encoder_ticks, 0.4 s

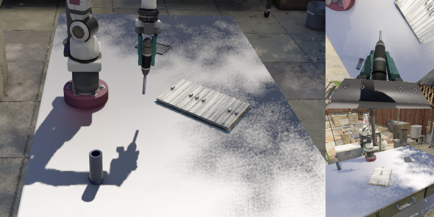R joints 26 -10 129 -33 65 55, 210 -163 245, -2 -24 -97, 100 -2 -1, 31. Camera 69 -1439 925, 13 82 -56, 99 -12 7
2346,1933,3520,1670,2792,2677,31

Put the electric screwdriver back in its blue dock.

2602,1963,3453,1708,2787,2456,0
